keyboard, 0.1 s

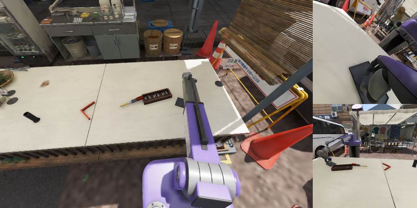R 283 875 666, -2 100 3, 19 3 -98, 0, tips 18 43 102, 20 54 102, 7 33 74, -8 29 67, -17 31 59. Base. Head -5 54. Camera 1653, 0 81 59, 100 0 0

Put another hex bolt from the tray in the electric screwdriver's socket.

> r1 q1
